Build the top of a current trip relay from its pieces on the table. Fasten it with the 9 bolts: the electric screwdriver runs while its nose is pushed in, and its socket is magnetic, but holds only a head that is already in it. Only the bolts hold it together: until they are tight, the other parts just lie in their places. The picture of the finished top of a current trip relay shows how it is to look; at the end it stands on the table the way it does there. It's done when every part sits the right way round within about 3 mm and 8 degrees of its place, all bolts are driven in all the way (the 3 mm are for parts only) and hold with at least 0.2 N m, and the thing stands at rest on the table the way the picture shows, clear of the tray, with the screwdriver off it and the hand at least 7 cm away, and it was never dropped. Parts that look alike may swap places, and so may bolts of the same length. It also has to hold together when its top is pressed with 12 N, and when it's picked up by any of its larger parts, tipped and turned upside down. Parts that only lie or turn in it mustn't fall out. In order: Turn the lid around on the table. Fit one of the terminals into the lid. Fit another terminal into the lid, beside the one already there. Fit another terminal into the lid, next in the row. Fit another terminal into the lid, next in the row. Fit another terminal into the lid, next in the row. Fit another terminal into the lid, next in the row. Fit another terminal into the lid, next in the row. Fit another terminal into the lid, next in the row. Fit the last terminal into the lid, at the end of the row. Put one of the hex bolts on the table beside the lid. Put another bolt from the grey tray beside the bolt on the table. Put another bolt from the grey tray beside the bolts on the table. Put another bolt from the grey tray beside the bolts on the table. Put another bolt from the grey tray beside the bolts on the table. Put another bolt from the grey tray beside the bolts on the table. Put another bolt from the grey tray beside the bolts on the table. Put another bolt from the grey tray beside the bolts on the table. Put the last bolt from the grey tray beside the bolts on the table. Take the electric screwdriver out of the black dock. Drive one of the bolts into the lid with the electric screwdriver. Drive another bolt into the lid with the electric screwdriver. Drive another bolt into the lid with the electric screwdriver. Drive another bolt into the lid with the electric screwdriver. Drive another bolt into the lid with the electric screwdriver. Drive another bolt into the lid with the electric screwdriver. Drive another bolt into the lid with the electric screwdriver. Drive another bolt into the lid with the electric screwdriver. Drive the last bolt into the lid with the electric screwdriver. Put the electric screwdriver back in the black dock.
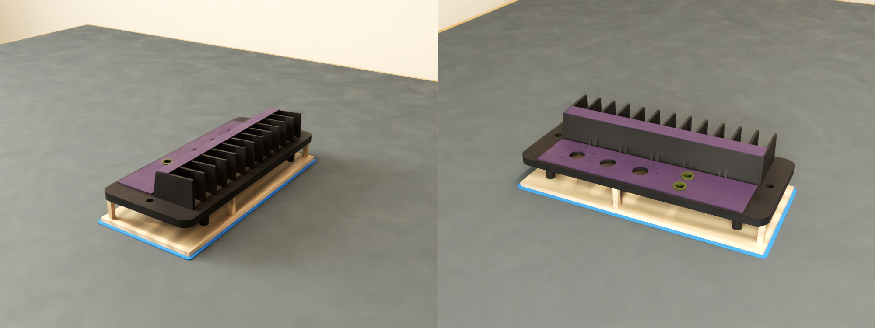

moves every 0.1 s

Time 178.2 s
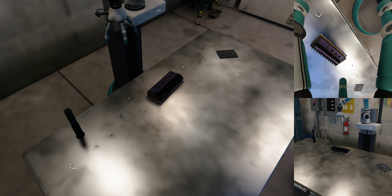C549 R461645493500600500571500571158t500410647i585472647m553573647r447573647l415472647e476538584

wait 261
Ri503499499l497499499
Ri511497495l489497495
Ri514496493l486496493
Ri522493486l478493486
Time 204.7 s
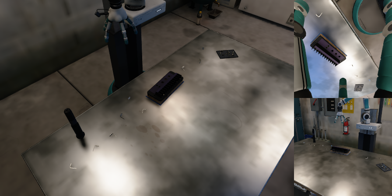C549 R461645493500600500571500571158t500410647i596469642m553573647r447573647l404469642e476538584

hold
Ri514495489l486495489
Ri506498494l494498494
hold
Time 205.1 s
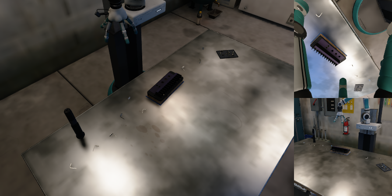C549 R461645493500600500571500571158t500410647i611464631m553573647r447573647l389464631e476538584

Ri502499498l498499498
Ri504499496l496499496
Ri504499496l496499496
R504503500500502500500
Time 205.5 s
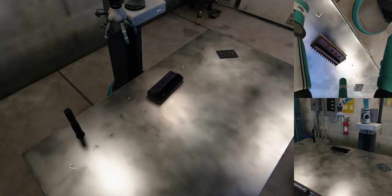C549 R461645493500600500571500571158t500410647i611464631m553573647r447573647l389464631e476538584

R509508499500505500500i503499497l497499497
R517517496500511500500i502499498l498499498
R525525494500516499500
R532531492500520499500i503499497l497499497
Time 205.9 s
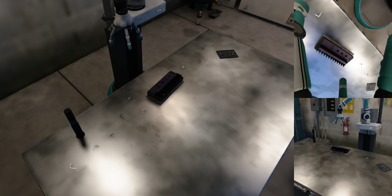C549 R470654492500600500583499556158t500410647i611464631m553573647r447573647l389464631e476538579

R537532490500522499500
R539534491500523499500
R540535494499524499500i502499498l498499498
R540535495499524499500
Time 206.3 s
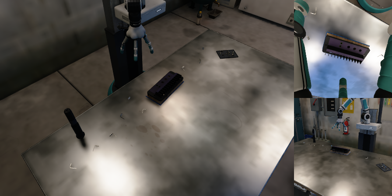C549 R485667489501600500596499529158t500410647i612464630m553573647r447573647l388464630e479541568

R541534495499523499500
R540534494500523499500
R540535494500523499500
R540535494499524499500
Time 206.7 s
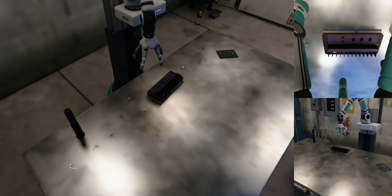C549 R504684486501600500600499491158t500410647i613463629m553573647r447573647l387463629e486546555

R539536494499524499500i499500500l501500500
R539536492499523499500
R539535490500523499500
R537533492500522498500
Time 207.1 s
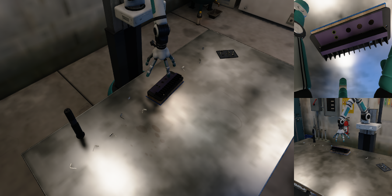C549 R521699483501600500590499457158t500410647i612463629m553573647r447573647l388463629e496555543

R533531495499521498500i501500500l499500500
R526524497499516499500i500501501l500500501
R518516499499511499500i500500501l500500501
R509508499499506499500
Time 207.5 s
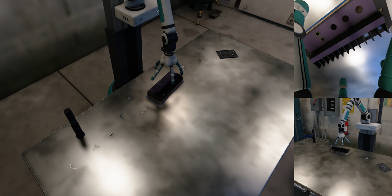C549 R532709482502600498579497439158t500410647i613463629m553573647r447573647l387463629e504563536

hold
Rl499500499
R499499501i501500499
hold
hold
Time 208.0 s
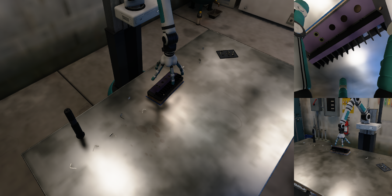C549 R532709482502600498579497438158t500410647i611464631m553573647r447573647l389464630e505563536

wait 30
R500501499
R500506497
R500513495501501500500
R500521491
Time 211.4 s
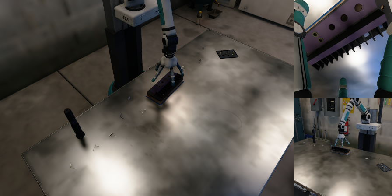C549 R532711481502600498579497438158t500410647i611464631m553573647r447573647l389464630e505566534

R500527490500501500500
R500528492499501500500
R499527495
R498524498500501500500
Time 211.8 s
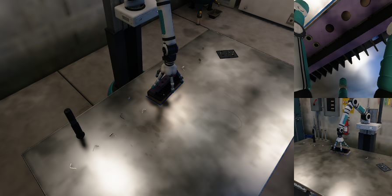C549 R533724477502600499578498437158t500410647i611464631m553573647r447573647l389464630e508575527

R499521499
R500517500
R500512500
R500507500
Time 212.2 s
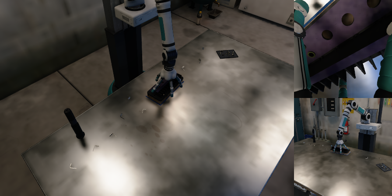C549 R532731476502600499577498436158t500410647i611464631m553573647r447573647l389464630e509581523

R500504500
R500503500
hold
Rl501501501
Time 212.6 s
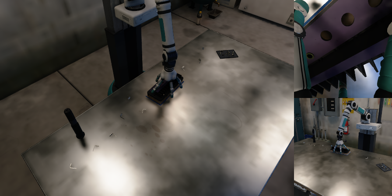C549 R533733476501600499577498436158t500410647i612463630m553573647r447573647l387463629e510582523

Ri499501501l501501501
Rt500503500i501500499m498498500r502498500l500501500
Rt500506500m496495500r504495500
Rt500509500m495493500r505493500
Rt500511500m494492500r506492500
Rt500510500m494491500r506491500
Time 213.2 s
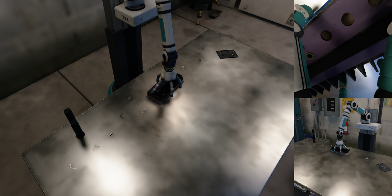C549 R533733476501600499577499436145t500419647i612463629m547565647r453565647l388463630e510582523

Rt500507500m494491500r506491500
Rt500494500m494491500r506491500
Rm494491499r506491499
Rm493491500r507491500
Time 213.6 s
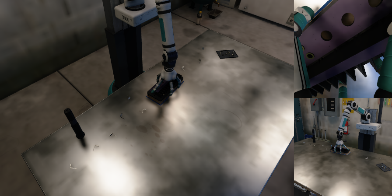C549 R533733476501600499577499436130t500417647i612463629m540555647r460555647l388463630e510582523

Rt500506500m499499500r501499500
Rt500521501i499501501m494492500r506492500l501501501
Rt500536500i496502504m487482498r513482498l504502503
Rt500545495i493503506m480472494r520472494l507502506
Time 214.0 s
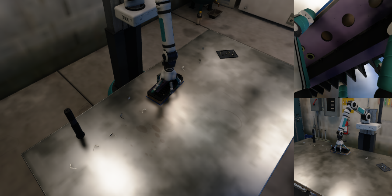C549 R532733476501600499577499436118t500423647i612463630m536550647r464550647l388464630e510582523

Rt500544495i491503508l509502508
Rt500547492i492502507m484470492r516470492l510503508
Rt500546493i494501505m488470493r511469493
Rt500544494i492502507m491470493r509469493l508502507
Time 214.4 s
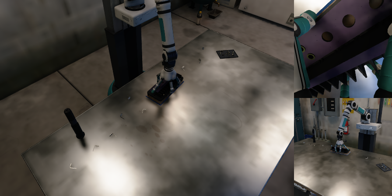C549 R532733476501600499577498436110t500425646i612465630m529549646r471550646l388465630e510582523

R501500499t500542495i491502507m493471494r507470494l506501505
R501499499t500540497i491502508m494472495r505471495
R501497499t500538497i492502507m496473495r504472495l507501506
R501496499i494501505m497474495r503473495
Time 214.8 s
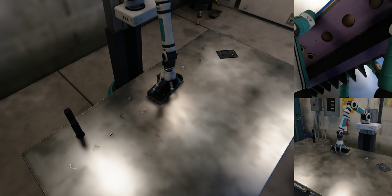C549 R532733476502600499577498437111t500424646i612464630m530549647r470549647l387464630e510582523

R501494499t500537498i493502506m498474496r502473496
R501492499i491502507m498474496l508502507
R501490499i491502508m499474496r501474496
R501489500t500538497i490502508m499473495r502472495
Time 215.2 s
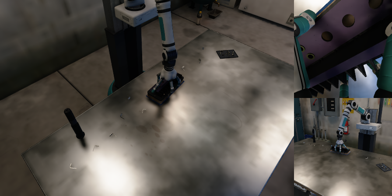C549 R533731476502600499577498437112t500424646i610465632m531549647r469549647l388464630e509580524

Rt500539497i490502508m499472495
Rt500540497i492502507r502471495l508502507
Rm499472495r501471495
Ri491502507m500472495
Rm501471495r500471495
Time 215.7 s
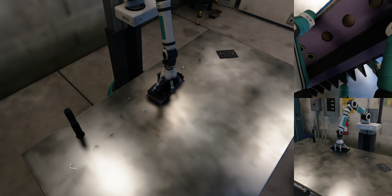C549 R533730476502600499577498436112t500424646i611465631m531549647r468549647l388464630e509579524

R500497501500499500500i490502508
R500497501500496500500i489502508m502471495r499471495
R501497502500491500500t500541496r499470494
R502498502500485500500m502470494
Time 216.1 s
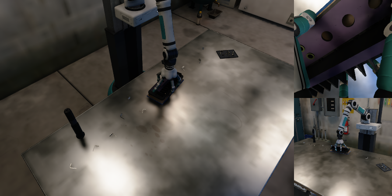C549 R533729476502600499583498444112t500424646i608466633m531549647r467549647l388464630e509579524

R503498503500480500500t500542496i491502507
R504498504500477501500r500469494
R504497505500475501500t500543496m502469494
R504497505500475500500r499469494
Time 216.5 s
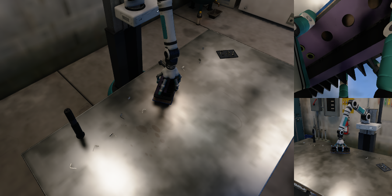C549 R535729477501600500596499471112t500424646i608466634m532549647r467549647l388463630e511579525

R504497505500475500500m503469494
R504497505500476500500
R503497505500476500500
R503498505500475500500m503468494r498469494
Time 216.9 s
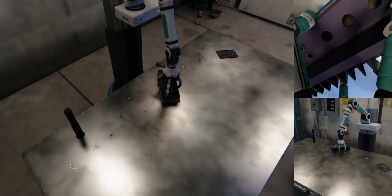C549 R537729479502600500600498507113t500424646i608466634m532549647r467549647l388463630e512579526

R504498504500475500500t500544496m504468494
R504497504500475500500t500544495
R504496503500476500500t500545495m503468493r498468493
R504496504500476500500
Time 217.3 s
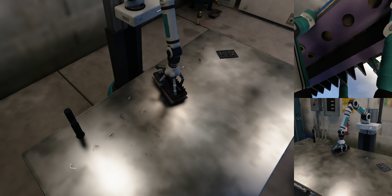C549 R539729481501600501590498543113t500424646i607466634m533548647r466549647l388464630e513578527

R504497504500475500500
R503498504500475500500m503467493r498467493
R503497504500475500500t500546495
R504497504500476500500m504467493
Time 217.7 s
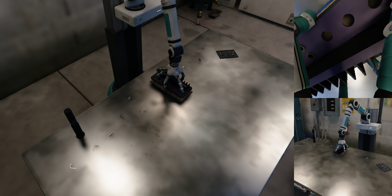C549 R541728483501600502564498576113t500424646i607466634m533548647r466549647l388464630e514578527

R504497504500476500500
R504498504500475500500
R504498504501474499500r498467493
R504498503501470499500
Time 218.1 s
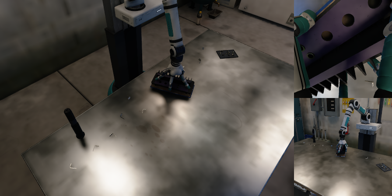C549 R543728484500600503531497595113t500424646i607466634m534548647r466549647l388464630e515578528

R504498503500470499500m504467493
R503500503500481500500r497467493
R501502503500492500500
R501503502
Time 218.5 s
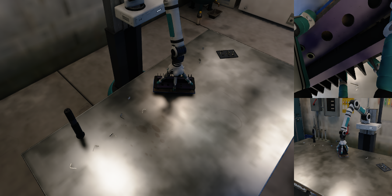C549 R544729485500600503507497600113t500424646i607465634m534548647r466549647l388464630e516579528

R501501501r497466493
R500499500t500547494
hold
Rr498466492
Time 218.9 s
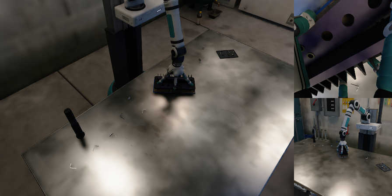C549 R544730485500600503507497600114t500424646i607466634m534548647r465548647l388464630e517580528

Rt500548494m504466492
Rl508503507
R499499500
R499500500
R500501501
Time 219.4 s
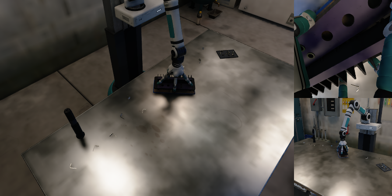C549 R544731485500600503507497600114t500424646i607466634m535548647r465549647l388464631e517580528

R500501501
R500500500m502466493
R499500499r499466493
R499500500
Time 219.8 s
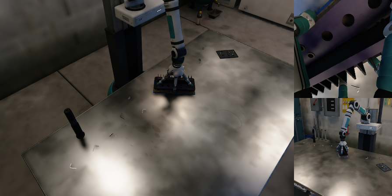C549 R545732485499600503507497600114t500424646i607466634m535548647r465549647l389464631e517581527

R499501501
R499501501
R499501501l508503507
R499503502
R499504502
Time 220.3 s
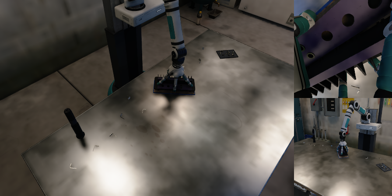C549 R545732485499600504507496600114t500424646i607465634m535548647r465549647l389464631e518582527

R499498500500500500500
R499498501500500499500
hold
Rl509502507
